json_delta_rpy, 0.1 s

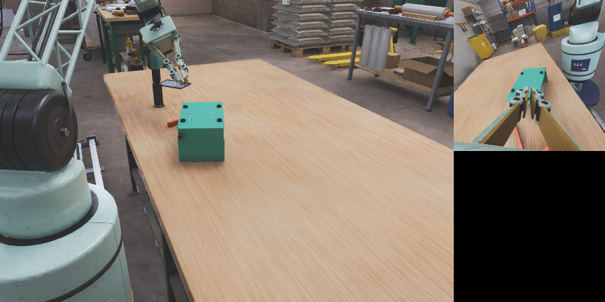R 650 -176 204, -72 -45 -53, -27 88 -38, 6. Base. Camera -523 -383 538, 89 4 -46, 5 -100 0

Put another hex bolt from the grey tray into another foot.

{"arm": {"position": {"x": -18.1, "y": -2.1, "z": 1.7}, "rotation": {"roll": 0.0, "pitch": 3.4, "yaw": 2.3}, "grip": 0.04}}
